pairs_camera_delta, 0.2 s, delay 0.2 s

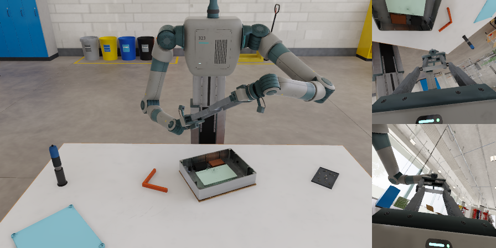R 130 -66 1280, 70 -32 -64, -65 9 -75, 59. L 148 -74 1265, -71 32 63, -65 7 -76, 96. Base. Camera 896, -1 -89 -46

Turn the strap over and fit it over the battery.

R: position x=+0 y=+0 z=+0 grip=+4 | L: position x=-3 y=+2 z=+3 rotation rx=-0.1 ry=+0.0 rz=+0.0 | base forward=+0 left=+0 turn_left=+0.0
